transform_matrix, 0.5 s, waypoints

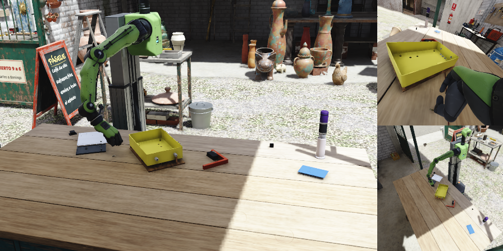R 157 -654 825, 1 24 -97, 97 -24 -5, 3, tips 17 34 106, 18 60 108, 6 43 74, -10 40 66. Base. Camera 1081 -2150 1590, -32 88 -37, 94 33 -3
matrix: 0.240 0.971 0.010 0.157 0.942 -0.235 0.240 -0.654 0.235 -0.048 -0.971 0.825; gripper: 0.003; thumb: 0.017 0.034 0.106; index: 0.018 0.060 0.108; middle: 0.006 0.043 0.074; ring: -0.010 0.040 0.066
base: 0.000 0.000 0.000

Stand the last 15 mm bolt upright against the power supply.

matrix: 0.326 0.945 0.033 0.090 0.912 -0.324 0.252 -0.671 0.249 -0.052 -0.967 0.820; gripper: 0.002; thumb: 0.017 0.035 0.106; ring: -0.010 0.040 0.065
base: 0.000 0.000 0.082
